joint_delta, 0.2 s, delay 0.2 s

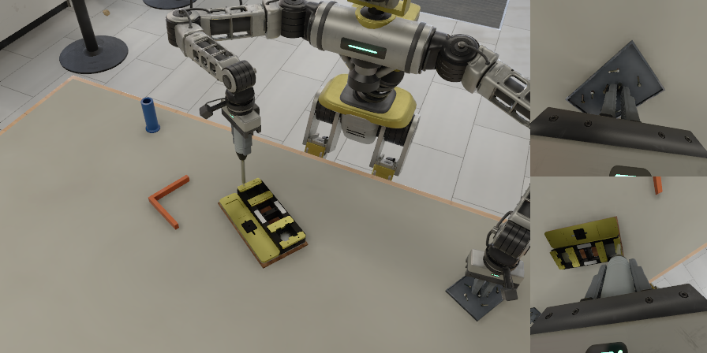R joints 93 52 -87 115 -86 94 -87, 396 -199 958, 0 0 -100, -50 -87 0, 38. L joints 66 71 -87 84 -96 69 22, 419 453 775, -1 0 -100, 14 -99 0, 9. Torso joints 381. Base. Camera 1163 249 1799, -61 -30 -74, -45 89 0

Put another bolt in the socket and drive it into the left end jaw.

R499500500500499499500490 L497498499497499496505491 B500500500
